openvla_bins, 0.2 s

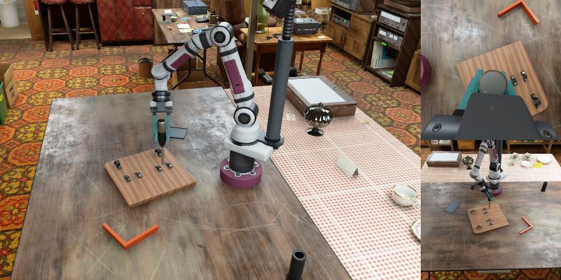R -181 -6 1411, 1 100 4, -99 2 -10, 32. Camera 932, 3 -85 -52

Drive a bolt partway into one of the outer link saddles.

139 120 150 126 140 135 0
